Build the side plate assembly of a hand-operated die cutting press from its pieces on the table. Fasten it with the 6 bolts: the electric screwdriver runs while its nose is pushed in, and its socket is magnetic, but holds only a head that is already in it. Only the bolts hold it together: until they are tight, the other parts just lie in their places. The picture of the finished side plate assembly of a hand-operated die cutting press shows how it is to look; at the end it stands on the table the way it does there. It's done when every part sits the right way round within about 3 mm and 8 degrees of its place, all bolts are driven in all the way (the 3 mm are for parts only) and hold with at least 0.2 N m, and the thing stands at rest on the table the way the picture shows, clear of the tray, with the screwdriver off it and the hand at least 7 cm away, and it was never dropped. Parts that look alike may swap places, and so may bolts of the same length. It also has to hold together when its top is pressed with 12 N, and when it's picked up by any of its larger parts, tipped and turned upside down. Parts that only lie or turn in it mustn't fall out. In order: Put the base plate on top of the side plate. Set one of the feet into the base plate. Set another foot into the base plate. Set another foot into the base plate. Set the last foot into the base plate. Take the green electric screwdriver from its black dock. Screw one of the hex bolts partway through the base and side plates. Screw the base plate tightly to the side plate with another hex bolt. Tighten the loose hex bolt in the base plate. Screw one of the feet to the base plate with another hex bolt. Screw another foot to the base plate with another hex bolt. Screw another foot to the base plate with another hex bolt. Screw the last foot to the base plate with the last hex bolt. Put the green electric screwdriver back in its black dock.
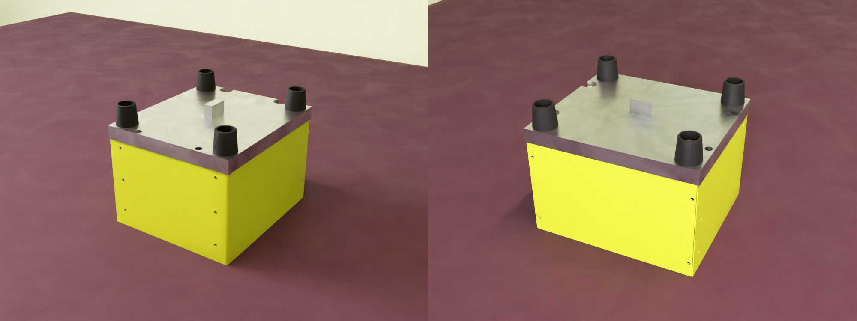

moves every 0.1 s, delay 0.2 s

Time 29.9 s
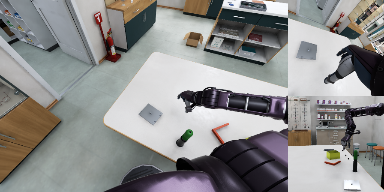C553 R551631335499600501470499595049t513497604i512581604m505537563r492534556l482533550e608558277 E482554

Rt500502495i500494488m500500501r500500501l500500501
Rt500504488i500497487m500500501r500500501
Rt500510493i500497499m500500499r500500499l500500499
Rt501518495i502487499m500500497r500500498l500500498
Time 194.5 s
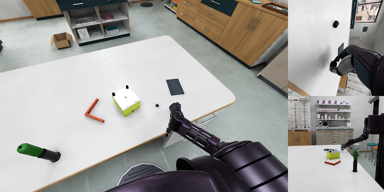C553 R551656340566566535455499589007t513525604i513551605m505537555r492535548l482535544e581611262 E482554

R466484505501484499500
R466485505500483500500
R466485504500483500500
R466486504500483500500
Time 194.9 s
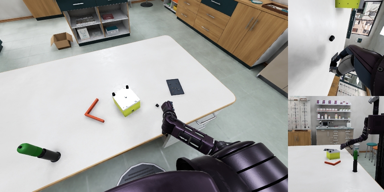C553 R538651342561561550437499578007t513525604i513551605m505537555r492535548l482535544e579611266 E482554

R466485504500484500500
R466486504499484500500
R466486504499483500500
R466486504500483500500
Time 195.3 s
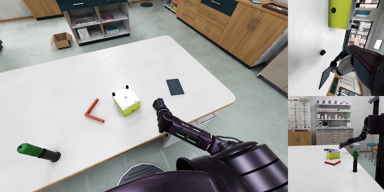C553 R524645344549561562421499562007t513525604i513551605m505537555r492535548l482535544e578611271 E482554

R466485504500484501500
R466484504500484501500i501494498
R466484505500483500500
R467486505500483500500
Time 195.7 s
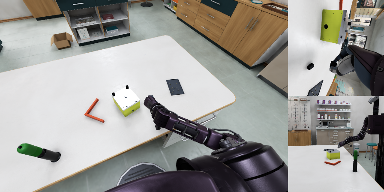C553 R509639347533562572409499542007t513525604i513551605m505537555r492535548l482535544e576609279 E482554

R469487505500484500500
R472488504500486501500i501493498
R476489503500489501500
R483493502500492500500
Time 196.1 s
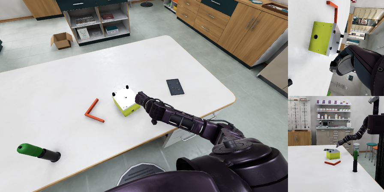C553 R496633349516561577402500521006t513525604i513551605m505537555r492535548l482535544e573606287 E482554

R490496501500495500500
hold
R498499500
hold
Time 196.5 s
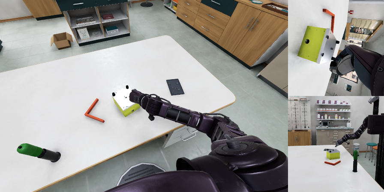C553 R490631350508561579401499511006t513525604i513551605m505537555r492535548l482535544e571605291 E482554

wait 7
R500501499
R500503499
R499505500
R499507500
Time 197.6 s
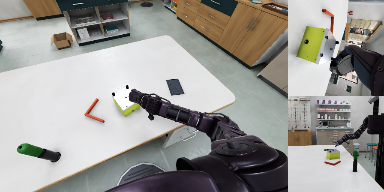C553 R490631350508561578401499511006t513525604i513551605m505537555r492535548l482535544e571605290 E482554

R499510500
R499511499
R498511499
R499510499499500499500
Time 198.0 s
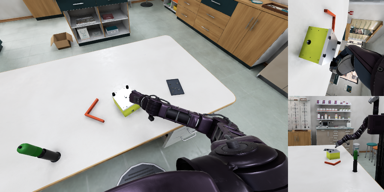C553 R490634350508561578401499511006t513525604i513551605m505537555r492535548l482535544e570606289 E482554

R499508500
R499505500500500500500
R499504499
Rt501508498
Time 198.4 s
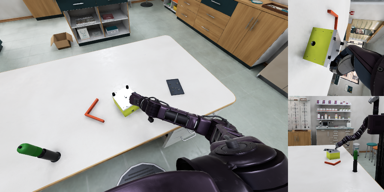C553 R490638350508562578401500511006t513525604i513551605m505537555r492535548l482535544e570607288 E482554

hold
hold
hold
hold
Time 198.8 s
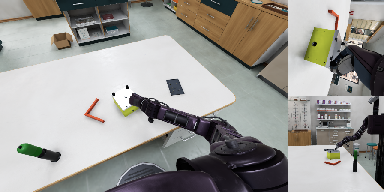C553 R490639350508562578401499511006t513526604i513551605m505537555r492535548l482535544e570608288 E482554

hold
Ri501494498
Rt500504499i500497499
Rt500499500i500501500
Rt500497500i500502500
Rt500495500i500504500
Rt500495500i500506500m500500502r500500502l500500501
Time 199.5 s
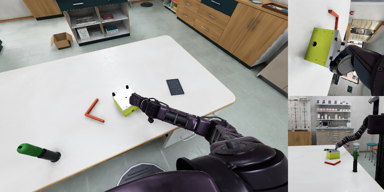C553 R490639350508562578401499511008t513525604i513553605m505537555r492535548l482535544e570608288 E482554

Rt500497500m500499504r500499504l500499503
Rm500500504r500499503
Rm500501503
Rm500501503r500500502l500500501
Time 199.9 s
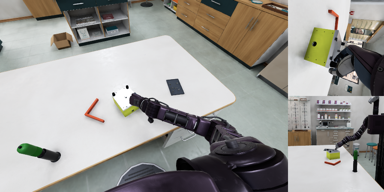C553 R490639350508562578401499511015t513520604i513558605m505537557r492535551l482534546e570608288 E482554

R500498500m500500502l500500501
R500494500l500500501
R500489500m500500501r500499503l500499503
R499486500m500500501
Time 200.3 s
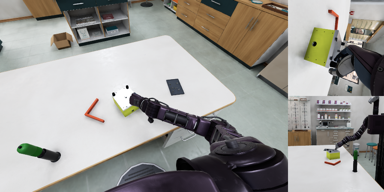C553 R490638350508562578401499511016t513520604i513559605m505537560r492534553l482534547e570607288 E482554

R498484499e503493509
R498484499
R499485499m500499501
R499490499
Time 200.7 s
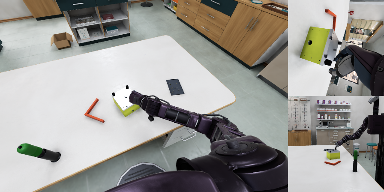C553 R490632350508562578401499511016t513520604i513559605m505537561r492533556l482533550e571605291 E482554

hold
R499499499
hold
hold
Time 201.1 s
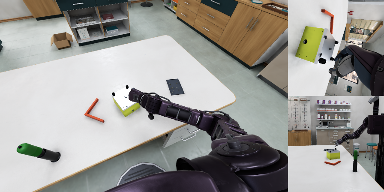C553 R489629350508562578401499511016t513520604i513559605m505536562r492533556l482533550e571604292 E482554

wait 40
R501500498499500500500
R505501496498499499500
R512502492495498499500
R519504488492498498500
R527506484490498498500
R533507480488497498500
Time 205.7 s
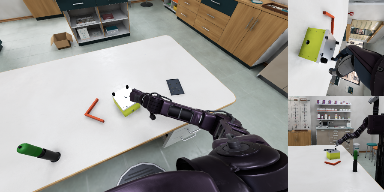C553 R493630348507565575400501509016t513520604i513559605m505536562r492533556l482533550e576601292 E482554

R537508477487497498500i499500500
R538509475487497499500
R538509475488497500500t500499500i500501500
R539510477489498500500
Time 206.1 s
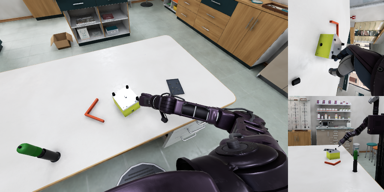C553 R506633339507577564400504505016t513520604i513559605m505536562r492533556l482533550e590589288 E482554

R539511478490499500500
R537511477491499501500
R538511478491499502500
R539512480492500502500
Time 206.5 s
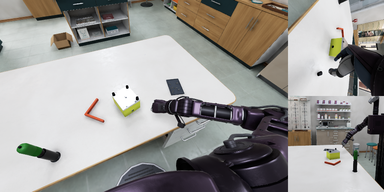C553 R522638330505585552400504502017t513519604i513560605m505536562r492533556l482533550e601575282 E482554

R540513484494501502500
R539513486496501502500
R535514490497502502500
R529514493498502501500
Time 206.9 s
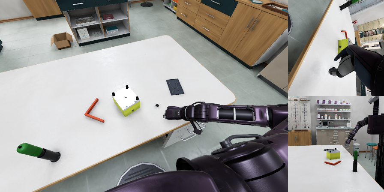C553 R538643322502590544400501502017t513519604i513560605m505536562r492533556l482533550e607561279 E482554

R523513496499502501500
R518510498
R513508499
R507505500500501500500
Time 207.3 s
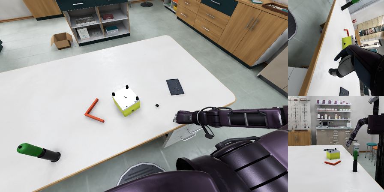C553 R549650319501591542400499504017t513519604i513560605m505536562r492533556l482533550e608560276 E482554

R503502501
hold
hold
hold
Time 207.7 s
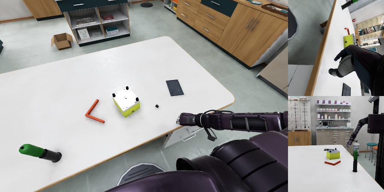C553 R553653319501591542400499505017t513519604i513560605m505536562r492533556l482533550e608561275 E482554

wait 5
B499498504
B498494512
B496488522
B494482533
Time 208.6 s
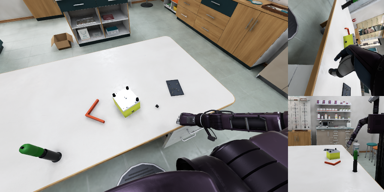C553 R553653319501591542400499505017t513519604i513560605m505536562r492533556l482533550e609561276 E482554

B493476543
B492472552
B491468559
B490464566
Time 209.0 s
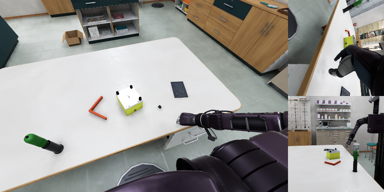C553 R553653319501591542400499505017t513519604i513560605m505536562r492533556l482533550e609561277 E482554

B489460572
B489459576
B488458578
B488457578
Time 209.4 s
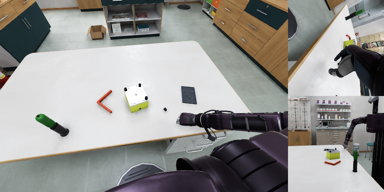C553 R553653319501591542400499505017t513519604i513560605m505536562r492533556l482533550e609561278 E482554

B488456579
B489458576
B490461572
R498500501 B490463568
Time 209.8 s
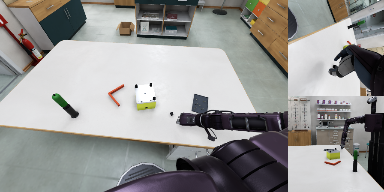C553 R552653319501591542400499505017t513519604i513560605m505536562r492533556l482533550e609561278 E482554

B490467561
B491471554
B493475546
B494480536
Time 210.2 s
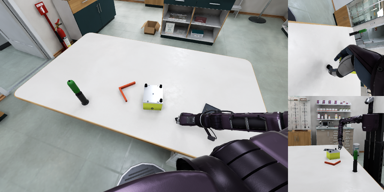C553 R552653319501591542400499505017t513519604i513560605m505536562r492533556l482533550e608561277 E482554

B496486526
B497492516
hold
hold
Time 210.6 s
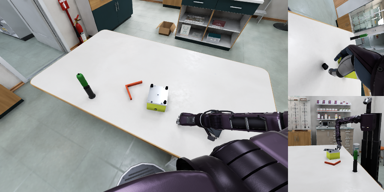C553 R552653319501591542400499505017t513519604i513560605m505536562r492533556l482533550e607561275 E482554

hold
hold
hold
hold
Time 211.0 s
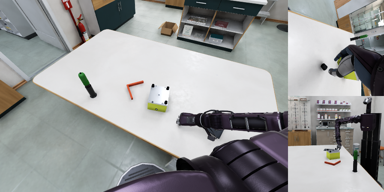C553 R553653319501591542400499505017t513519604i513560605m505536562r492533556l482533550e608561275 E482554

hold
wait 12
R499499500
R498496500
R497492501
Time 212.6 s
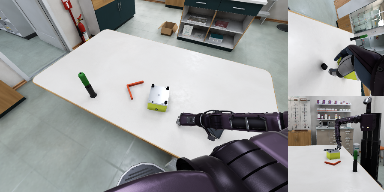C553 R552653319501591542400499505017t513519604i513560605m505536562r492533556l482533550e608561275 E482554

R496487505500499499500
R496483509501499498500
R497478515503499498500
R498475520505499497500
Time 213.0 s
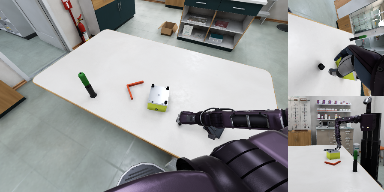C553 R551648321502591542400500504017t513519604i513560605m505536562r492533556l482533550e608557277 E482554

R499471525508499497500
R500469529510500496500
R501469532512500496500
R502470534514501496500e499487502
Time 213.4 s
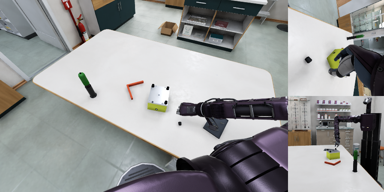C553 R552637331505586551400504503017t513519604i513560605m505536562r492533556l482533550e607549280 E482554

R502470536515501497500
R502471536516501497500
R503473537517501496500
R504475537518502496500
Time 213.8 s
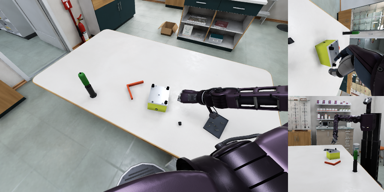C553 R553624345510574567400508506017t513519604i513560605m505536562r492533556l482533550e607545281 E482554

R504475538518503496500
R504475538519503496500
R504475538519504496500
R504476539519505496500
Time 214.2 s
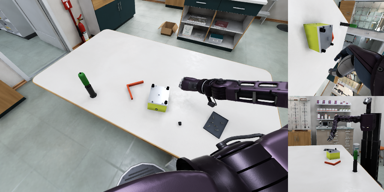C553 R556613361516554582401511511017t513519604i513560605m505536562r492533556l482533550e607549280 E482554

R503475539519506495500
R502475538520506494500
R500474537519506494500
R498473537518506494500
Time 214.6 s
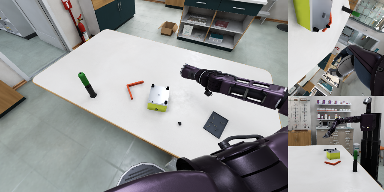C553 R558602377525530592403513522017t513519604i513560605m505536562r492533556l482533550e605562281 E482554

R494471535517506494500
R490470533517506493500
R489472529515506494500
R489474525513505494500
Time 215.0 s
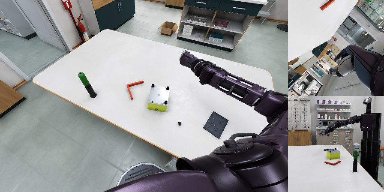C553 R557590391534505594407515533017t513519604i513560605m505536562r492533556l482533550e599574287 E482554

R490478520510504496500
R491481515508503496500
R493486510505502497500
R494490507504501498500
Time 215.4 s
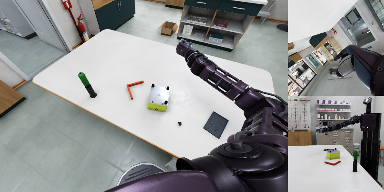C553 R554581400540489591410516541017t513519604i513560605m505536562r492533556l482533550e592580294 E482554

R497494504
hold
hold
hold
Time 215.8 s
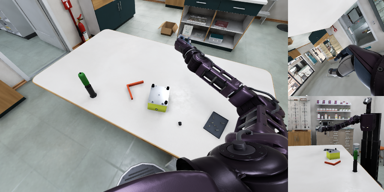C553 R553578402541486590411516543017t513519604i513560605m505536562r492533556l482533550e590581296 E482554

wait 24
B499497503
B498493507
B498492507
hold
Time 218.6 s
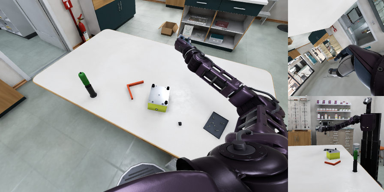C553 R553578402541485590411516543017t513519604i513560605m505536562r492533556l482533550e590581296 E482554

hold
hold
hold
hold
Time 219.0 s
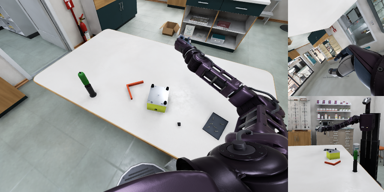C553 R553578402541485590411516543017t513519604i513560605m505536562r492533556l482533550e590581296 E482554

hold
hold
hold
hold
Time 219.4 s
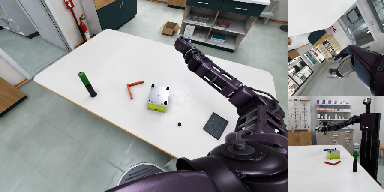C553 R553578402541486590411516543017t513519604i513560605m505536562r492533556l482533550e590581296 E482554

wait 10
R499503497498500501500
R498508495496501502500
R498515490492502503500
R496521486489502504500
R497528480485502506500
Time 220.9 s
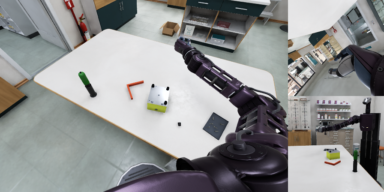C553 R552582400542492590411516543017t513519604i513560605m505536562r492533556l482533550e590580295 E482554

R498533476481502507500
R499534472480502507500
R499534469480501507500
R499534467480500507500
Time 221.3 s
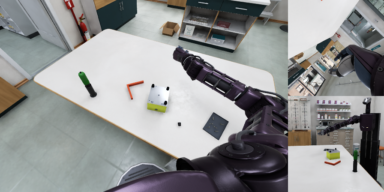C553 R552595392544517588411518541017t513519604i513560605m505536562r492533556l482533550e594577292 E482554

R499533466481500506500
R500531466482499506500
R500529465483498506500
R500528464483498505500
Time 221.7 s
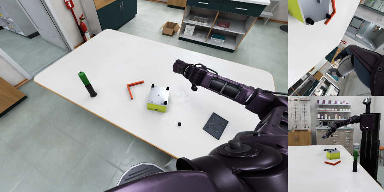C553 R552609378541543580409520536017t513519604i513560605m505536562r492533556l482533550e599572288 E482554

R499528463484498505500
R498527462485497506500
R499525462486496506500
R500525462486496506500
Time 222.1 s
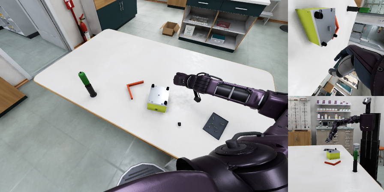C553 R551621363534562570406520529017t513519604i513560605m505536562r492533556l482533550e603566284 E482554

R500525461487496506500
R499526461488496507500
R498527461489496507500
R499528461489495507500
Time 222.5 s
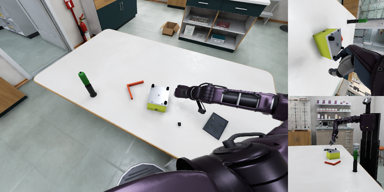C553 R551632347525577560403515520017t513519604i513560605m505536562r492533556l482533550e606560281 E482554

R499528461490495507500
R500527462491496507500
R501526463492496507500
R501523467493496507500
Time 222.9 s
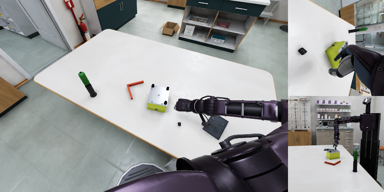C553 R551644332513586550401508512017t513519604i513560605m505536562r492533556l482533550e607559279 E482554

R501519472495496506500
R501514479496497504500
R501509486497498502500
R500504494
